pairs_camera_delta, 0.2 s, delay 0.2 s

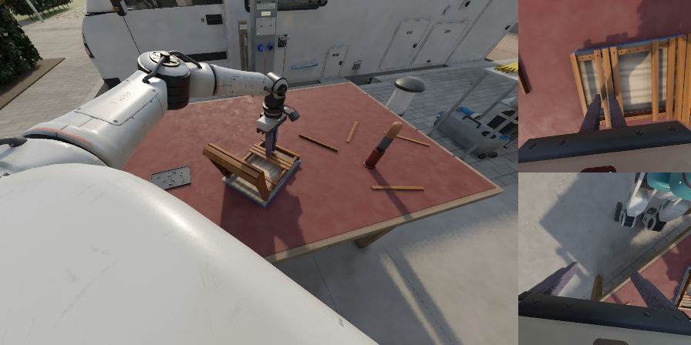R 420 155 182, 0 64 76, -82 -44 37, 128. L 47 -93 716, 0 64 77, -58 62 -52, 17. Base. Head 35 50. Camera 541, 0 -64 -77

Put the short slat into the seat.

L: position x=-3 y=-8 z=-5 grip=+9 | base forward=+0 left=+0 turn_left=+0.0
